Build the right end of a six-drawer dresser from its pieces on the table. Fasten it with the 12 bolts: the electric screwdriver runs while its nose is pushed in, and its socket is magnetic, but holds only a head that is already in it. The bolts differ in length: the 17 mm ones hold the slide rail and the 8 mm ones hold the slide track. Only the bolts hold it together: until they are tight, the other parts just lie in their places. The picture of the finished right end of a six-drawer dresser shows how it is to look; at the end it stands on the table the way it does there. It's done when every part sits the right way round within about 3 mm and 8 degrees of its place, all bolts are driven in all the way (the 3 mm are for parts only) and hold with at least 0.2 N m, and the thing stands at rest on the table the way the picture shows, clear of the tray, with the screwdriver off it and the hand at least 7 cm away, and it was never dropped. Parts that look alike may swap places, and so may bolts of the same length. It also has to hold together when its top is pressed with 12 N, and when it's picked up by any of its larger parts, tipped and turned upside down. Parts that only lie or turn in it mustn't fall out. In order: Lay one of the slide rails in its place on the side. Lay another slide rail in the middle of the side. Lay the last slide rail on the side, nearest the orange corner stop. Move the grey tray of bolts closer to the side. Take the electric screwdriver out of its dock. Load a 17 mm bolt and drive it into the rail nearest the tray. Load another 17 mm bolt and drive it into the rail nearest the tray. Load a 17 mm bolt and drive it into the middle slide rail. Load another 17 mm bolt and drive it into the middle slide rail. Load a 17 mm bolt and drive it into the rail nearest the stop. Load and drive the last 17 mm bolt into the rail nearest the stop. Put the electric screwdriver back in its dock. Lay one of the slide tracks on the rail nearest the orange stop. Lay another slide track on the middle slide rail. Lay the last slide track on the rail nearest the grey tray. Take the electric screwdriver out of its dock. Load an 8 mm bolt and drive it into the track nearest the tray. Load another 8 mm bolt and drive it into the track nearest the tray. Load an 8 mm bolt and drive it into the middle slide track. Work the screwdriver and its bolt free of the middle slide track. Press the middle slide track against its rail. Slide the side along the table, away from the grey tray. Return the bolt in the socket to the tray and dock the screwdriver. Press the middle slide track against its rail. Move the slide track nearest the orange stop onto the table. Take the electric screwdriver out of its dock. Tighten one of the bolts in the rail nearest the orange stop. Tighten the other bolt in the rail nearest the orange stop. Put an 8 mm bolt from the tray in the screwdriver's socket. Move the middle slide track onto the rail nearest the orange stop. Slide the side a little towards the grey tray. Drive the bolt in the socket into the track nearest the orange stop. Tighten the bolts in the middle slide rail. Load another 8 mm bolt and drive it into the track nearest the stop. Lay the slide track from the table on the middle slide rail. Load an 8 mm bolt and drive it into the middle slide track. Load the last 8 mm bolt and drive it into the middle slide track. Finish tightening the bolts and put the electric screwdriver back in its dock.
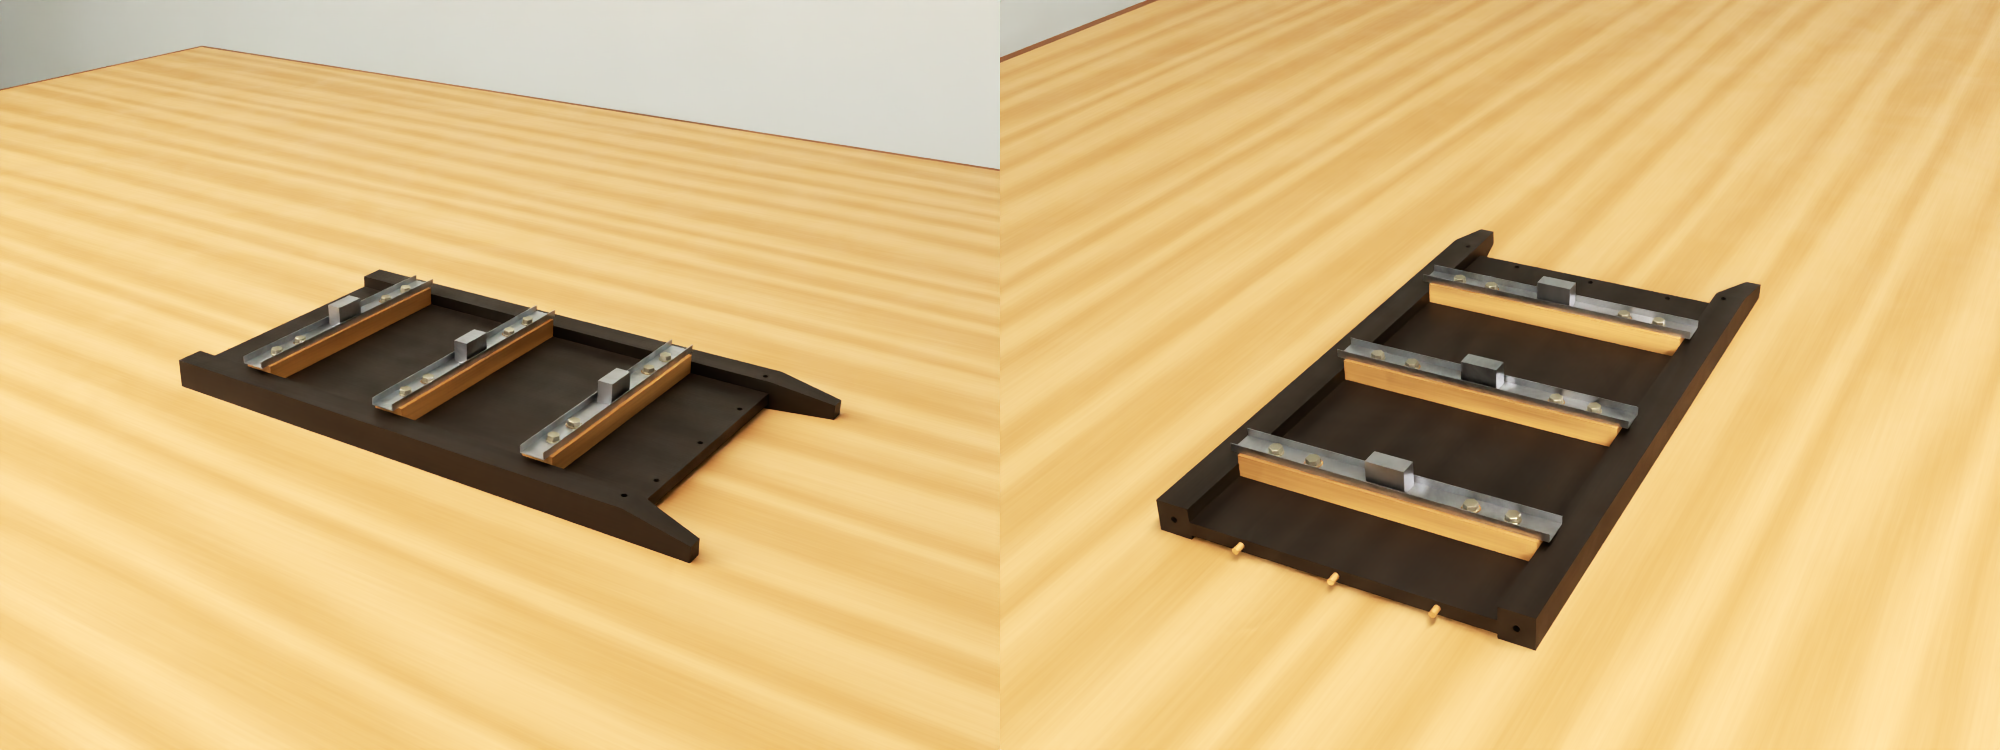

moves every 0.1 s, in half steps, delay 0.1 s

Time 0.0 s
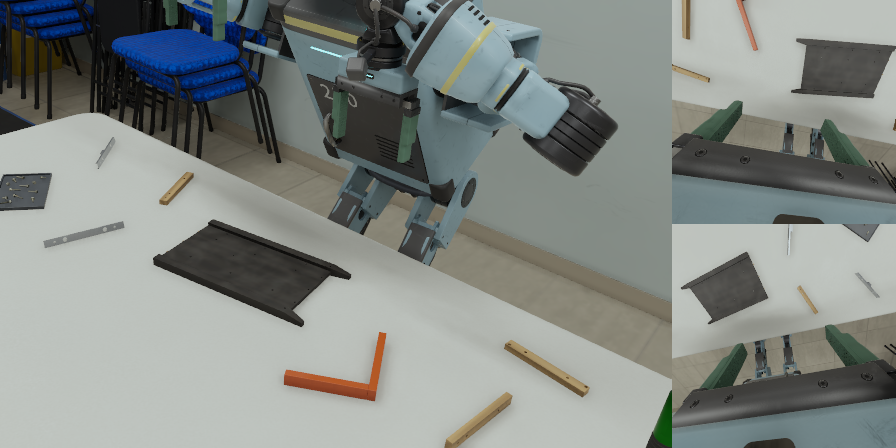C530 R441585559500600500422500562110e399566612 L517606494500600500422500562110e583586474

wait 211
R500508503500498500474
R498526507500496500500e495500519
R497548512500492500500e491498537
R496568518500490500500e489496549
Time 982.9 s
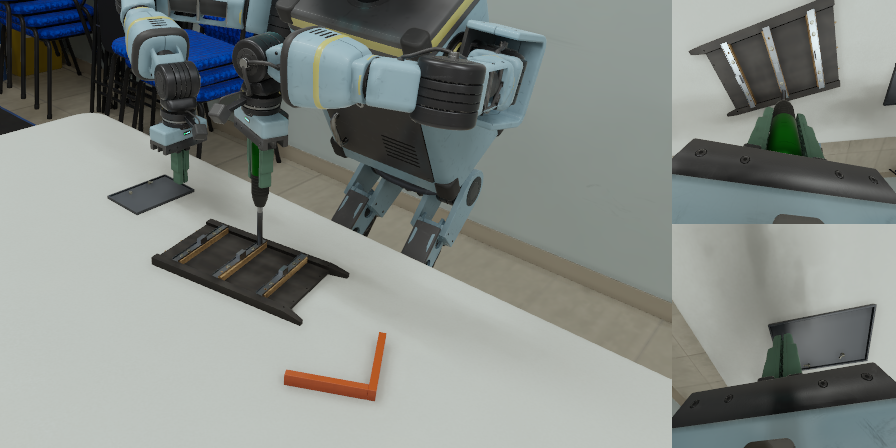C530 R428670578500600500439500421002e395589643 L474638523501600500448500585031e541580487

hold
hold
hold
hold
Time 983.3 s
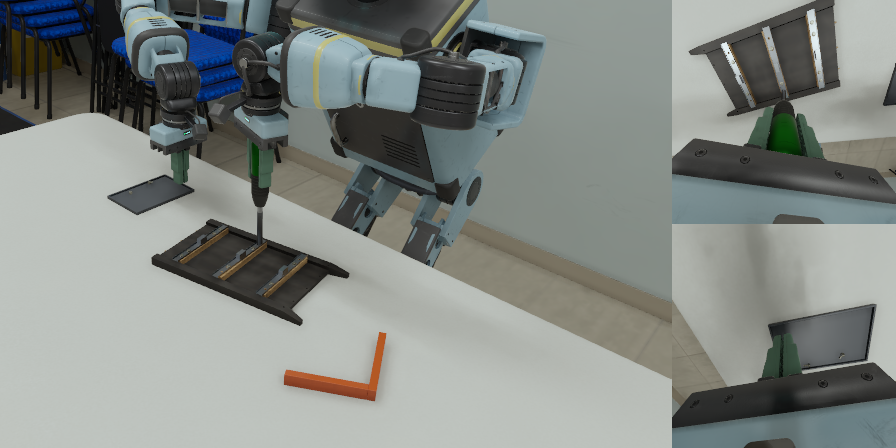C530 R428670578500600500439500421002e395589643 L474638523501600500448500585031e541580487

hold
hold
hold
hold
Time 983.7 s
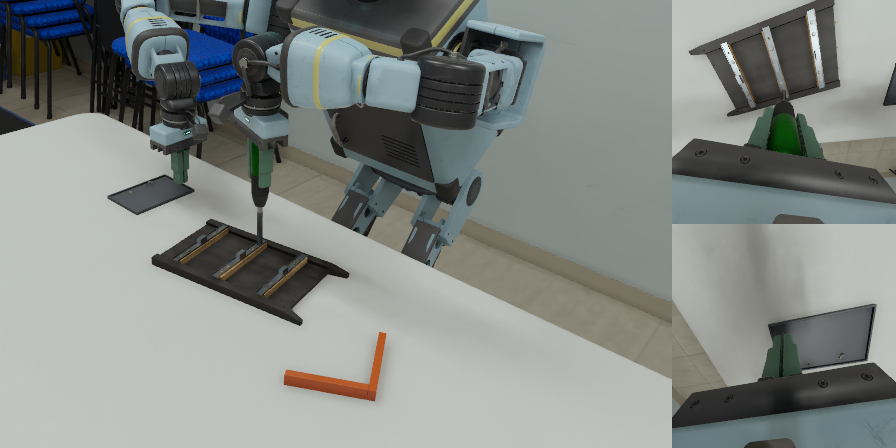C530 R428670578500600500439500421002e395589643 L474638523501600500448500586031e541580487

hold
hold
hold
hold
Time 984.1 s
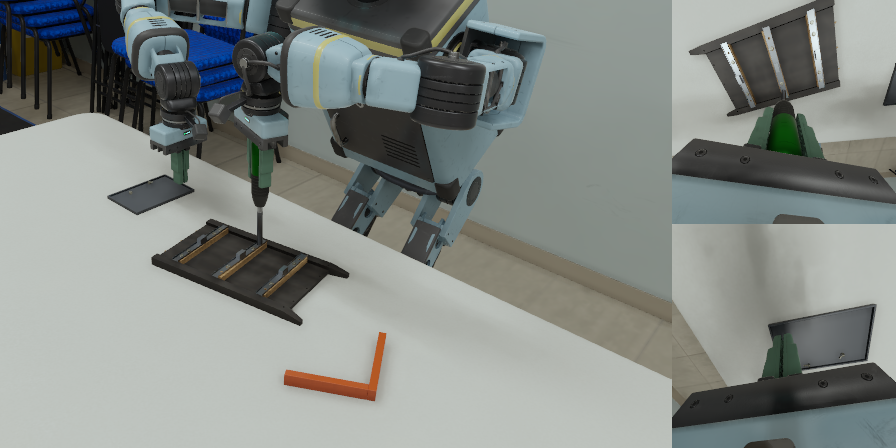C530 R428670578500600500439500421002e395589643 L474638523501600500448500585031e541580487

hold
hold
L498496501
L498494501
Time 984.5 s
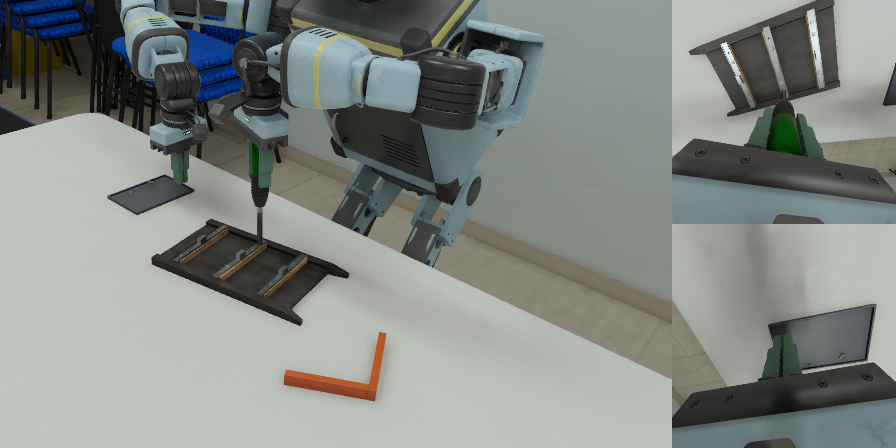C530 R428670578500600500439500421002e395589643 L474638523501600500448500585031e541580487

L498492501
hold
L500494500
L500494500
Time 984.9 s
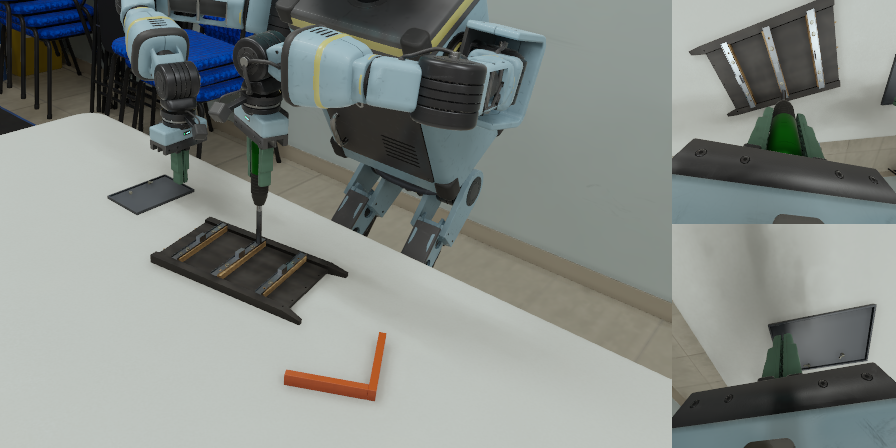C530 R428670578500600500439500421002e395589643 L473638523500600501448500586031e542580487

hold
hold
hold
hold
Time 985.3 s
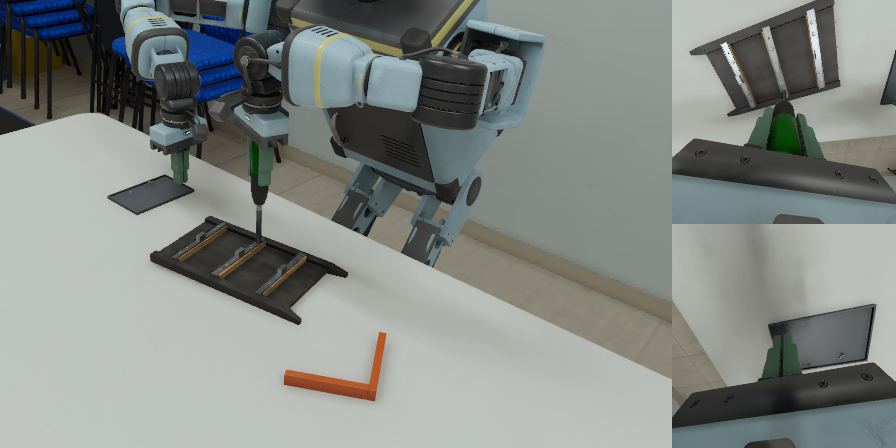C530 R428670578500600500439500421002e395589643 L473638523500600501448499585031e542580487

hold
hold
hold
hold
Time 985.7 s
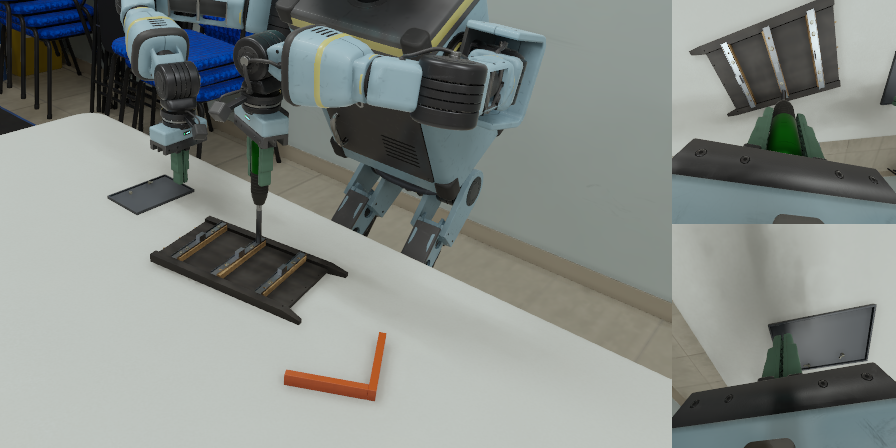C530 R428670578500600500439500421002e395589643 L473638523500600501448499585031e542580487

hold
hold
hold
hold
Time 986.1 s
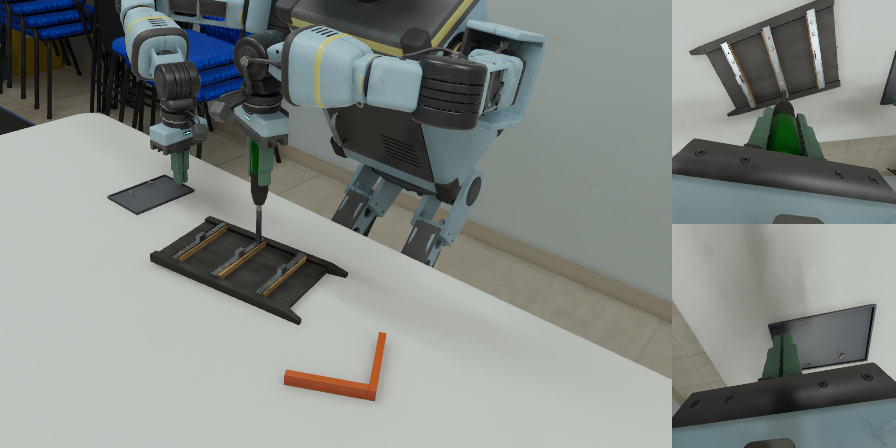C530 R428670578500600500439500421002e395589643 L473638523500600501448499585031e542580487

hold
hold
hold
hold
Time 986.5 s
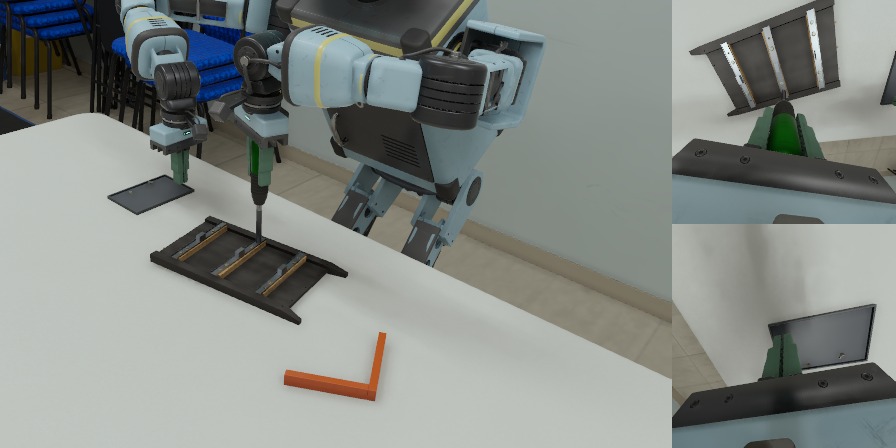C530 R428670578500600500439500421002e395589643 L473638523500600501448499585031e542580487

hold
hold
hold
hold
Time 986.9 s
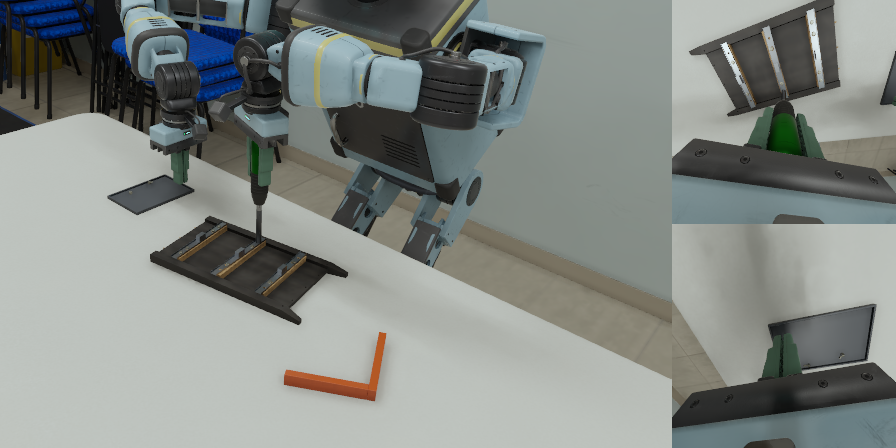C530 R428670578500600500439500421002e395589643 L473638523500600501448499585031e542580487

hold
hold
hold
hold
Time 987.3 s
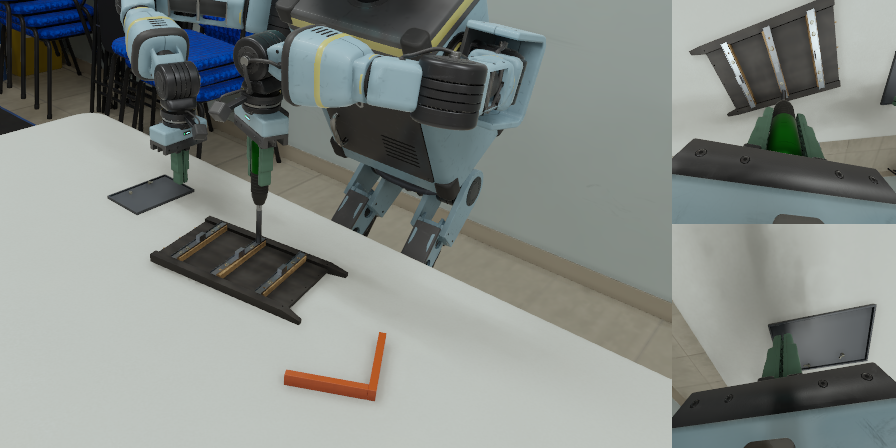C530 R428670578500600500439500421002e395589643 L473638523500600501448499585031e542580487

hold
hold
hold
hold
